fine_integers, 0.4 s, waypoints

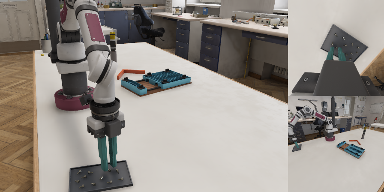R 10 -487 786, 0 0 -100, -96 -29 0, 14. Camera -107 -1009 1186, 35 86 -38, 93 -38 0
995,-48720,78594,-25227,18708,-3,1401

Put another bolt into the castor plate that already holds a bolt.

885,-48458,77394,-25155,18814,-7,1401
